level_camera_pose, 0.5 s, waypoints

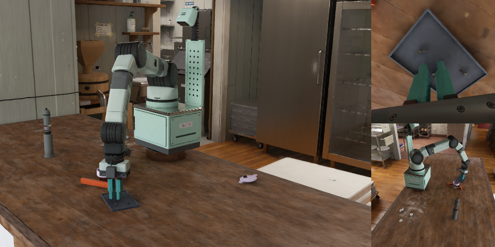R -235 573 1352, 0 100 0, 99 0 -16, 15. Camera 597, 0 23 97, 100 -1 0
R441643588500600500599500484015

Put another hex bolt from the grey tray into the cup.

R441645588
